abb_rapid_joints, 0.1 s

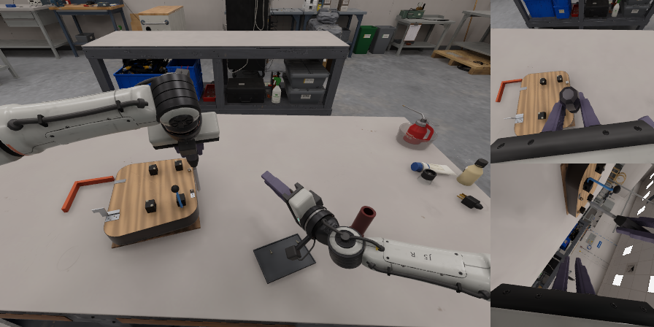R joints 54 43 -91 106 -41 -36 -6, 586 -49 171, 84 52 -15, -8 40 91, 15. L joints 90 32 -87 101 54 -90 84, 598 157 256, 57 17 -80, 28 -96 0, 31. Torso joints 384. Base. Camera 155 3 601, 75 2 -66, 3 -100 0
T_ROB_R: MoveAbsJ [54.0,43.1,-91.0,105.6,-41.5,-36.2,-6.0], vmax, fine, tool0;
T_ROB_R: g_MoveTo 14.5;
T_ROB_L: MoveAbsJ [89.5,31.5,-86.6,100.8,53.6,-89.9,84.5], vmax, fine, tool0;
T_ROB_L: g_MoveTo 30.7;
Set_torso [383.6];
Set_base [0.0,0.0,0.0];

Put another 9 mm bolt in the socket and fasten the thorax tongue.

T_ROB_R: MoveAbsJ [54.2,40.9,-88.1,105.5,-23.2,-40.9,-2.1], vmax, fine, tool0;
T_ROB_R: g_MoveTo 29.5;
T_ROB_L: MoveAbsJ [88.5,33.5,-87.0,98.7,52.1,-88.5,84.1], vmax, fine, tool0;
T_ROB_L: g_MoveTo 21.1;
Set_torso [385.1];
